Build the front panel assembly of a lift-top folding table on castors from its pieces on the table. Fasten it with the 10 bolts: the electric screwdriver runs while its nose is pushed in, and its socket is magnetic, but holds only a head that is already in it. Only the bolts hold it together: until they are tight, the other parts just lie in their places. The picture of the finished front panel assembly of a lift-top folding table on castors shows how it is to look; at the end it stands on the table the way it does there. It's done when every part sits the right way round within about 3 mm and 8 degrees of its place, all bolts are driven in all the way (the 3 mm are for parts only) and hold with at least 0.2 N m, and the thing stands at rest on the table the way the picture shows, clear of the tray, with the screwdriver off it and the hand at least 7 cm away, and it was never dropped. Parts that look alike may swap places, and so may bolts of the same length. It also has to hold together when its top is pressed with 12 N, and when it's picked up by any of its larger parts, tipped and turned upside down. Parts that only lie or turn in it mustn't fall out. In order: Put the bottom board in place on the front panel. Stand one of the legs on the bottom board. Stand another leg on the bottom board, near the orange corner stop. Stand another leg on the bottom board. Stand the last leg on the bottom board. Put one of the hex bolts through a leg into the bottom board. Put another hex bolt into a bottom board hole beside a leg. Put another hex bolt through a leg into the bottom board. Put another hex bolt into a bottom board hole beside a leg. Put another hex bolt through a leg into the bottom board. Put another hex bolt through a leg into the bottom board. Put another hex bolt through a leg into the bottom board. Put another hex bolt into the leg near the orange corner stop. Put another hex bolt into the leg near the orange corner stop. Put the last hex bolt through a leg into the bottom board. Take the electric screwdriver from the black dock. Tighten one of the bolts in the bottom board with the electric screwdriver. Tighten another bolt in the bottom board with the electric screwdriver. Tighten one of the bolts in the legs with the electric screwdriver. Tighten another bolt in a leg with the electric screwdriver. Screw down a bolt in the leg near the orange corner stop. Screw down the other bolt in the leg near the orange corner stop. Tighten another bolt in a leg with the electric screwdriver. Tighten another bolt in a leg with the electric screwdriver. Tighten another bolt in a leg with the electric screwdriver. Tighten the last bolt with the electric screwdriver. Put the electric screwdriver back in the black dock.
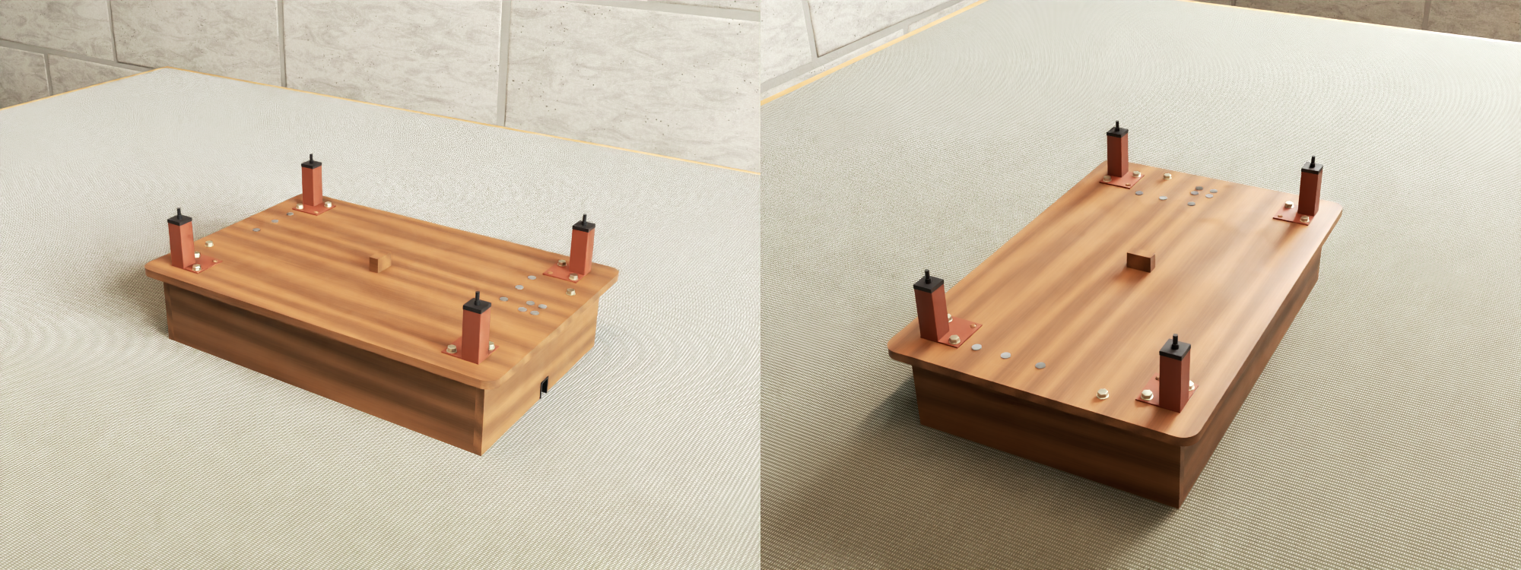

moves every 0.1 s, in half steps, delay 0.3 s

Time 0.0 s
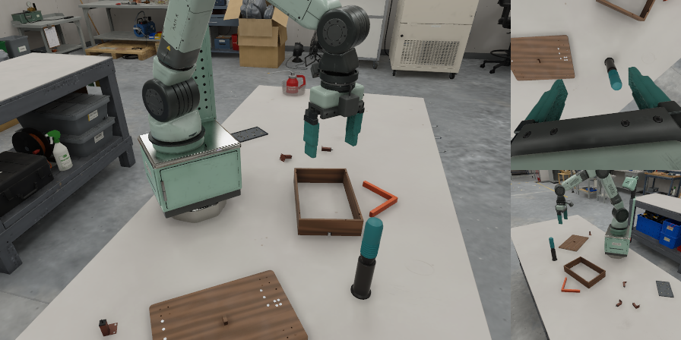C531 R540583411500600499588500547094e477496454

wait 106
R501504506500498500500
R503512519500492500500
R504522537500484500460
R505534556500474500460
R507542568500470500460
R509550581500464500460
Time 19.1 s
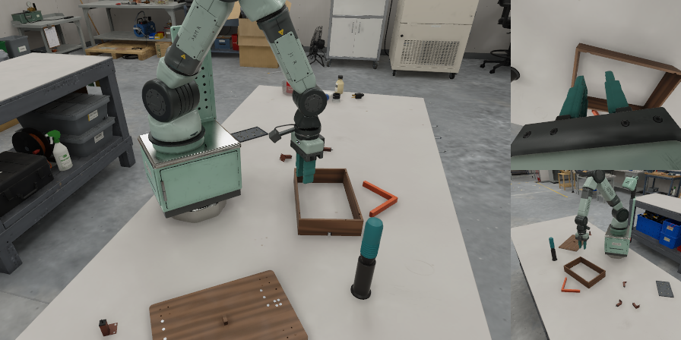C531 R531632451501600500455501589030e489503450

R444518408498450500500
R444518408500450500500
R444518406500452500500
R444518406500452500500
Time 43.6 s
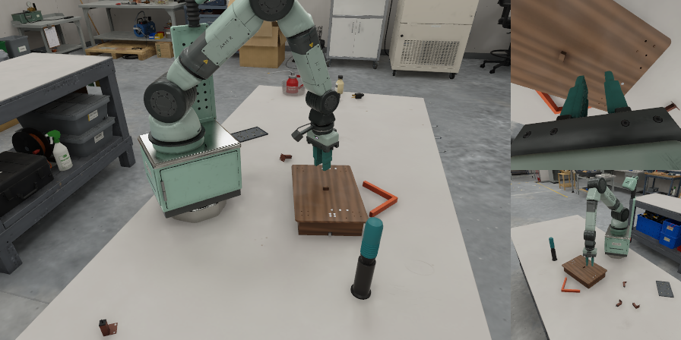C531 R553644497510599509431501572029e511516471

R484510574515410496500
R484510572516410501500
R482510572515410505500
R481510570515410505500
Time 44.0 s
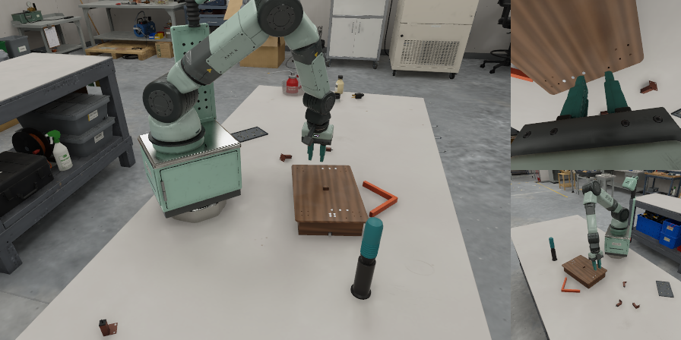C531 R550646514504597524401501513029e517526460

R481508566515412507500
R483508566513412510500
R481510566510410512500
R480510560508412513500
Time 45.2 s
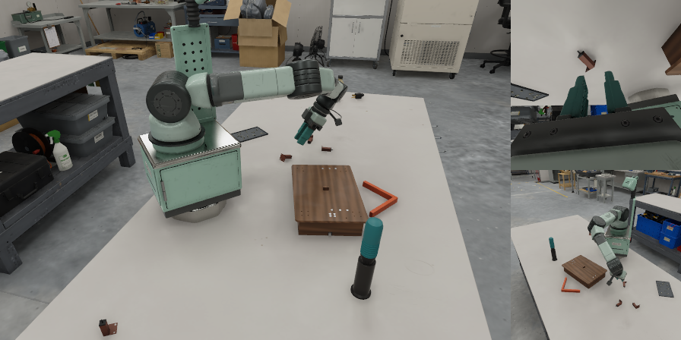C531 R540651554447584486525500403029e533573496

R491530505498476502500
R492522499500490500500
R496512497e501510496
hold
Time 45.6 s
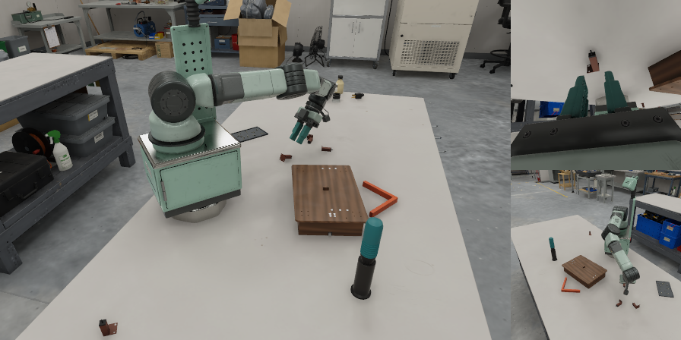C531 R537656562453579460566500425029e525582520

hold
hold
hold
hold
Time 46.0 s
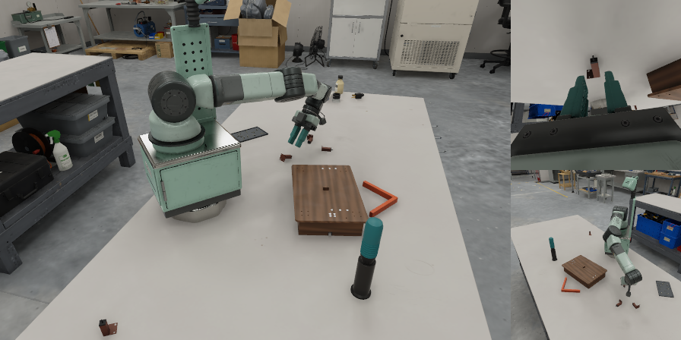C531 R536659561454579459567500426029e525583519

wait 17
R495508495
R486522488500502500500
R481534483
R479536482500502500500
R480534485500502500500
R484526487
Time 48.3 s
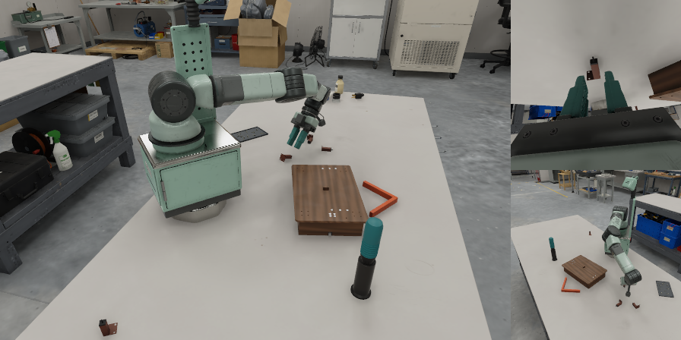C531 R534662559454579459567500426029e527584516

R489518490
hold
hold
R500500500500500500479
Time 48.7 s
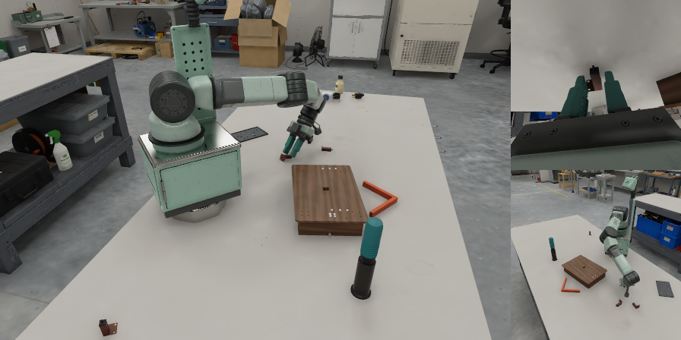C531 R530669556454579459566500425029e528586513

hold
hold
hold
hold
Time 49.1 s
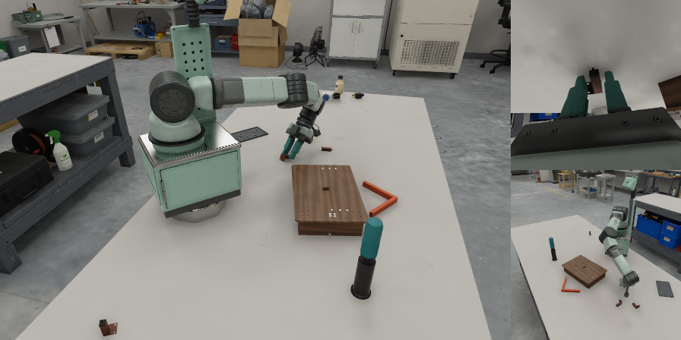C531 R530669556454579459566500425022e528586513

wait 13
R500494500
R500478500500502498500
R503460496505508495500
R504446490512522486500
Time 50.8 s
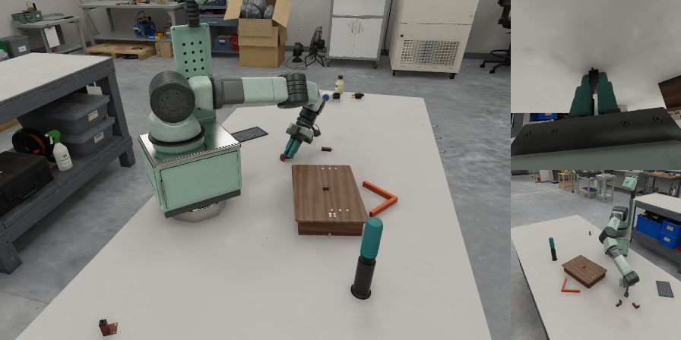C531 R530669556454579459566500425012e528586513

R505446485518538477500e528426401
R507462479520552465500
R510482475522560455500
R515488472519564448500e495410408
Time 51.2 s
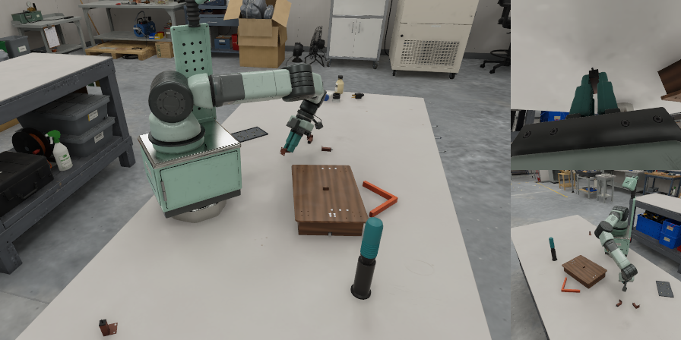C531 R531659554458587473553500415012e533573499

R516486466511566447500
R514486464504564448500
R515486460498564447500e450374549
R515482458490566448500e434376597
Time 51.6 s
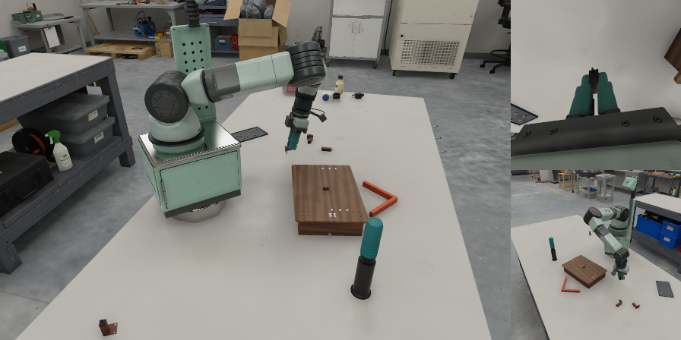C531 R534655548488599499508499400012e532553481

R516478454484566451500
R514478452477564452500
R512480451471564455500
R510478453466564458500
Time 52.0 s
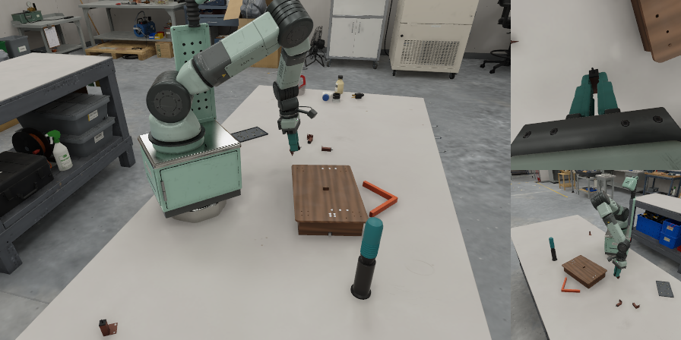C531 R537651538525596489459500409012e520529496

R506478452462562461500
R500478451458560469500
R496478451456560475500
R493478454455558480500
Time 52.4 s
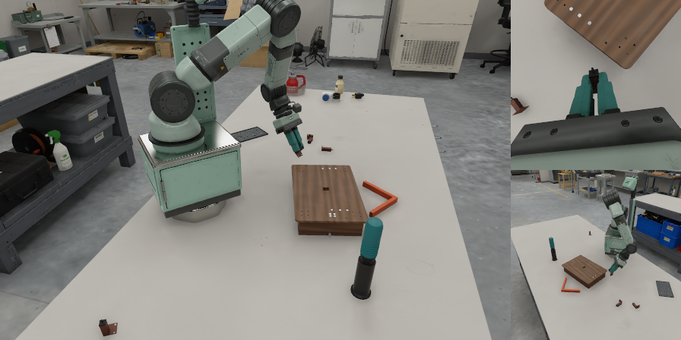C531 R539646527540579453423501437012e515531512

R491480458456556485500
R490486462459552491500
R491496470462544496500
R492518476470534497500
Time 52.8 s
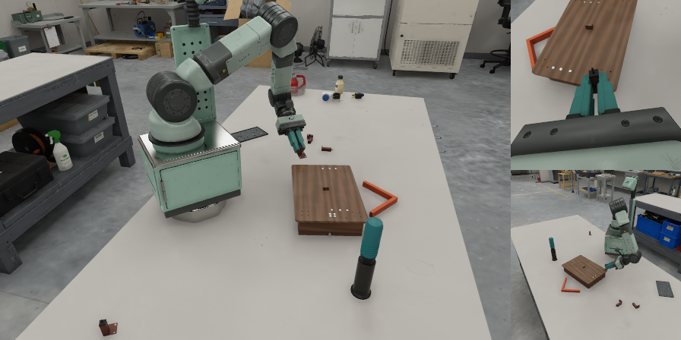C531 R538641517521551417403501476012e516543523

R495536483480524499500
R497534491490512500500
R498526498496504501500
R500516500
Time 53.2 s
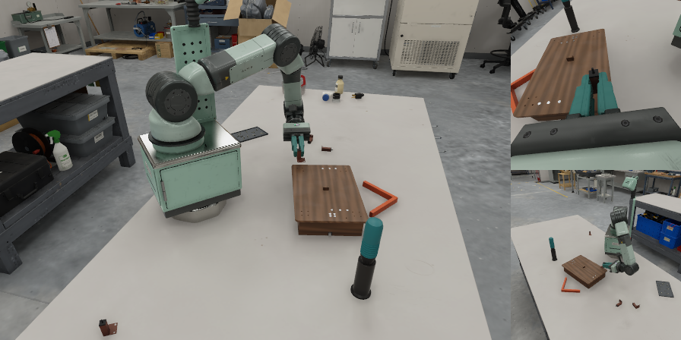C531 R536645512498531405400501502012e519558527

R500508500500500500500
R500502500
R500502500
hold
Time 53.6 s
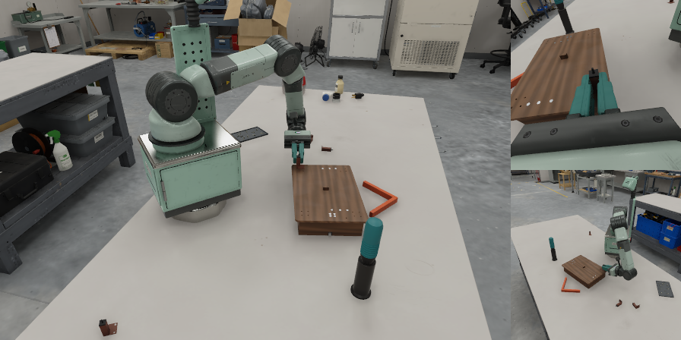C531 R536648511496529404400500504012e520563527

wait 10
R500502498
R500504498
R500506498
R500506500
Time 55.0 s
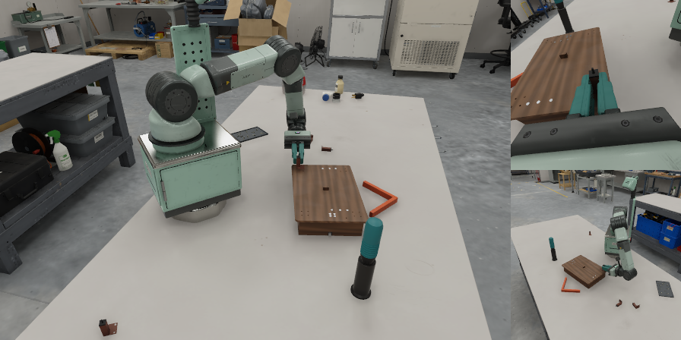C531 R536649511496529404400500504012e520563527

R500506500
hold
R498504500
hold
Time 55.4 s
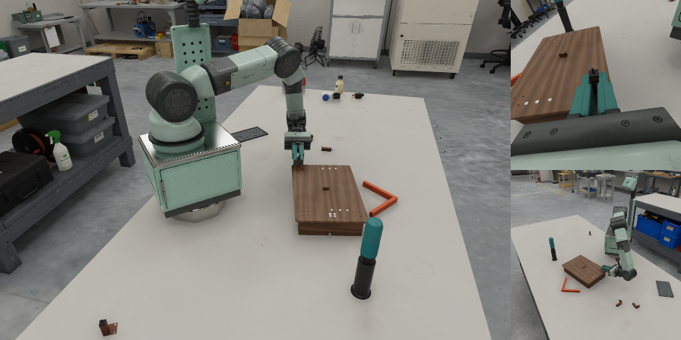C531 R536650511496529404400500504012e520564527

R500502500
hold
R500500502
R498500502
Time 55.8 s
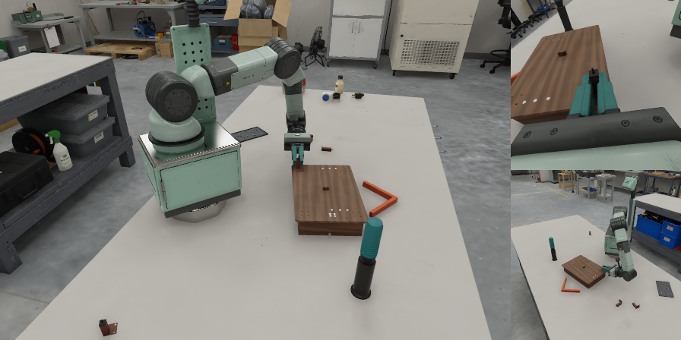C531 R536651511496529404400500504012e520565528

R498500500
R500502498
hold
R500500498
R502500498
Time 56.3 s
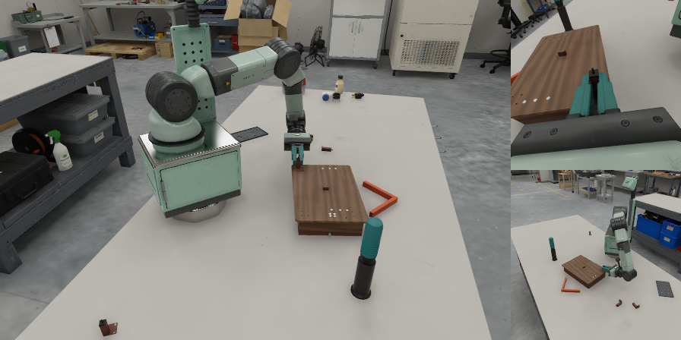C531 R536651511496529404400500504012e520565528

hold
R502500500
R502500502
R500502502
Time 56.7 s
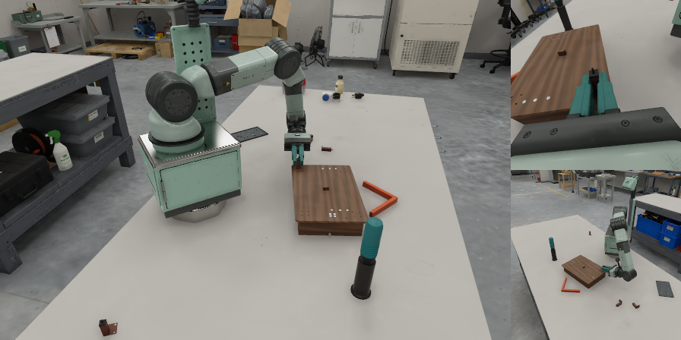C531 R536651511496529405400500504012e520565528

hold
R498502500
hold
hold
hold
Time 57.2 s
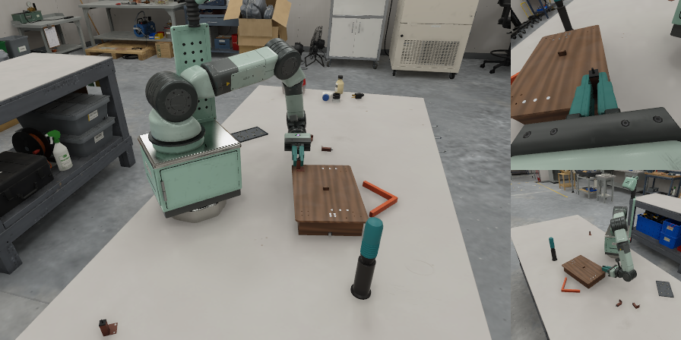C531 R536651511496529404400500504012e520565528

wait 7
R500502500500500500515
R500502500500500500513
hold
hold
R499496504
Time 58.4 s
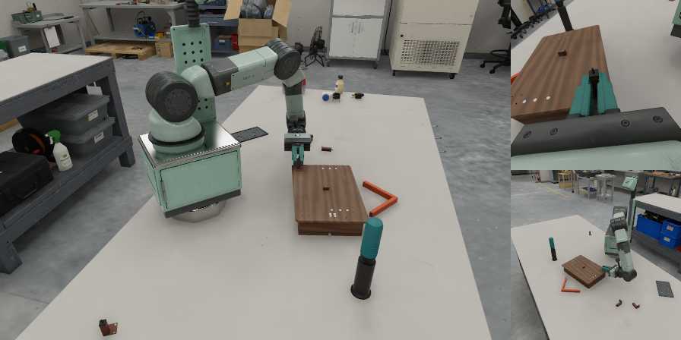C531 R536651511496529404400500504014e520565528

R500486512
R500478522
R500474526e487482516
R500474526
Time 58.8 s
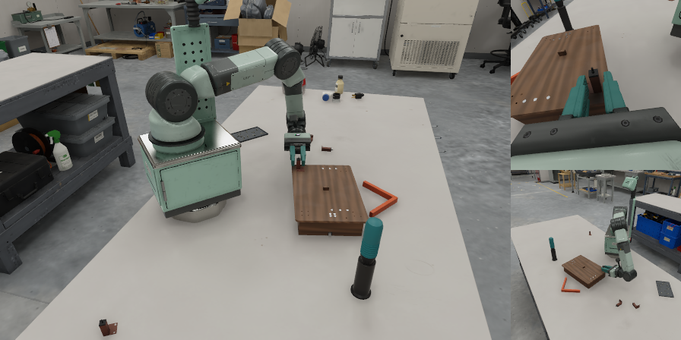C531 R536650512496529404400501504025e520565528

R500476522e486484514
R502484514
R501494506
R500498502
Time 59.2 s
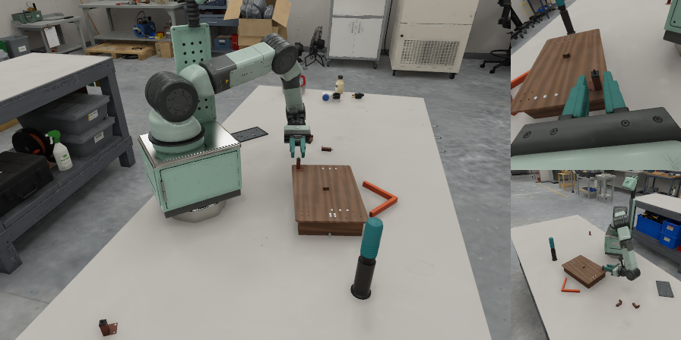C531 R536644518496529404400500504025e517561532

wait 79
R500498500
R505484505504496501500
R511470510508492499500
R526480529520478501500
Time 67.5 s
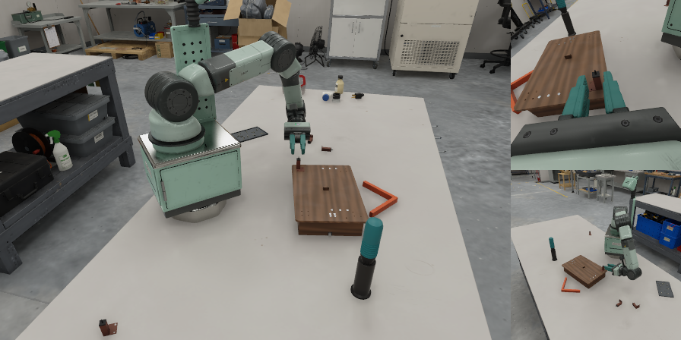C531 R536643519496529404400500504025e516561532

R541500547532464503503
R551512561541456507500
R556522568547450510500
R555524574548448516500
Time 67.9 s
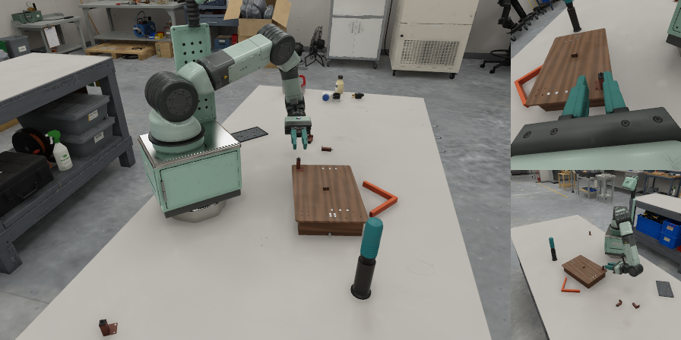C531 R539639522504537407400500496025e515554531

R554524580547446522500
R554524582544444525500
R550522581542444531500
R549522583541442537500
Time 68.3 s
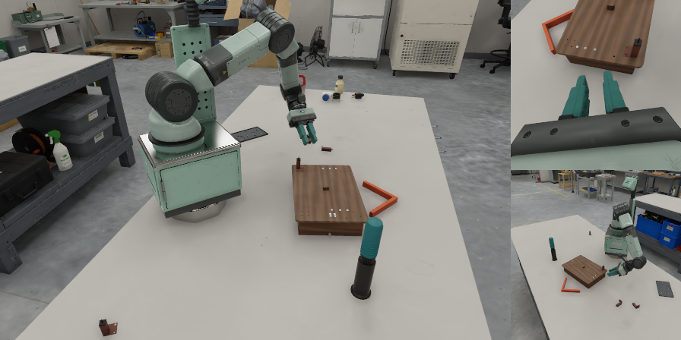C531 R551643536530566431408500461025e514544527

R547522583538442543500
R544520580531444544500
R541520572525448543500
R533526556520456538500
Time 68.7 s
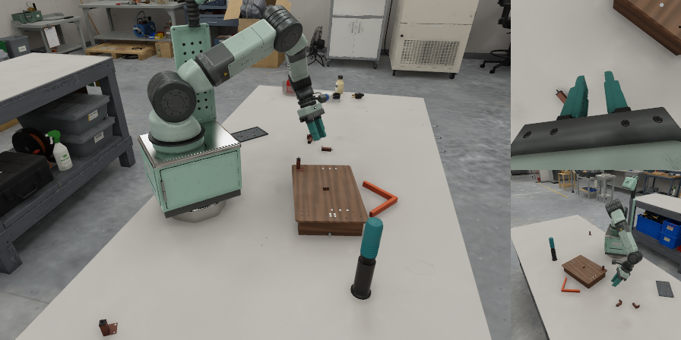C531 R562648554533590470433499426028e520542515

R526534541513466531500
R514536527507480519500
R504532511503492507500
R502520502
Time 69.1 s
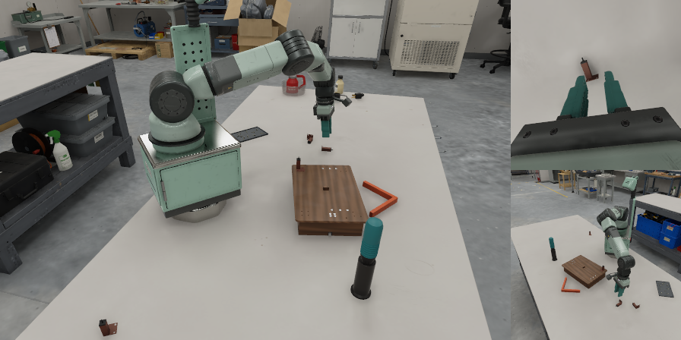C531 R572653571506600498470500405028e529565510

R500508500
hold
hold
hold
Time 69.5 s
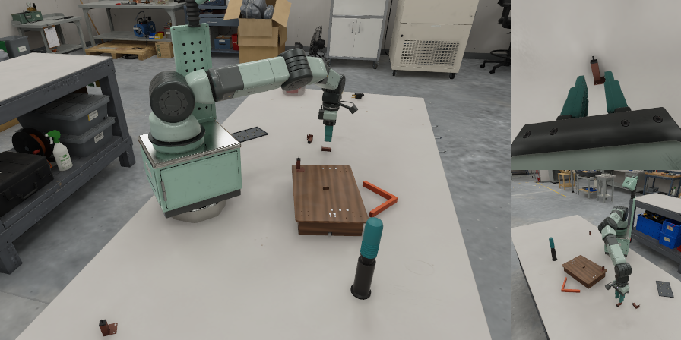C531 R573659573500600500476500403028e528570512

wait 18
R500510500
R498528502
R498540502
R500542500
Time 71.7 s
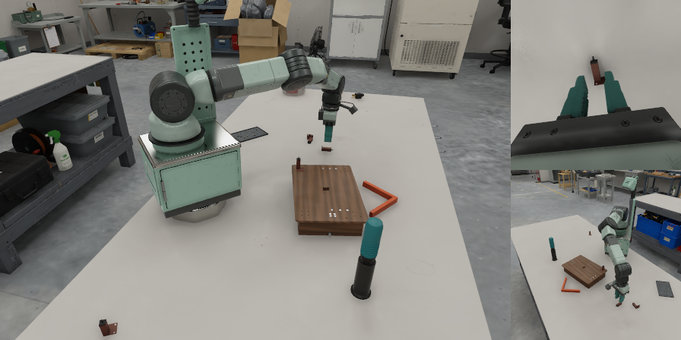C531 R573660573501600500476500403028e529570512

R498542500
R498534500
R500520500
R502508500
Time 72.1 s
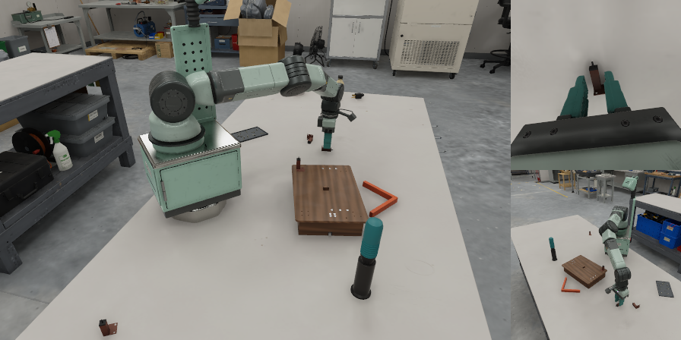C531 R572669573500600500476500403028e528577514

hold
hold
R500500500500500500479
hold
